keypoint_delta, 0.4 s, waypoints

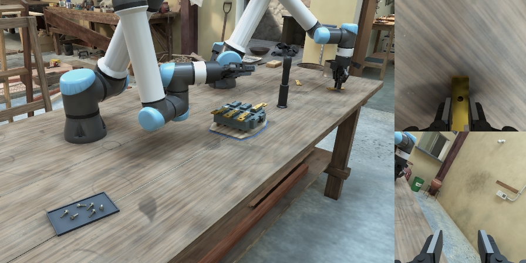R 172 281 1103, 98 -1 20, 17 -51 -85, 40. L 727 483 1621, -1 100 -1, 10 -1 -99, 17. Camera 520, 0 42 91, 100 -1 0

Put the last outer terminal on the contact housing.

R500500500500500500500500500 L480418424420479473434490454
